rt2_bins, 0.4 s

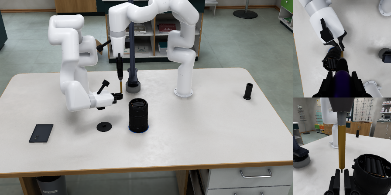R 358 -89 184, -49 85 -18, 86 50 0, 8. L 346 -71 385, 0 0 -100, -100 -5 0, 35. Camera 1772 -24 1119, -83 5 -56, 6 100 0

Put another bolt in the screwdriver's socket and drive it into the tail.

0 140 107 131 122 126 128 229 129 136 147 128 128 128 255
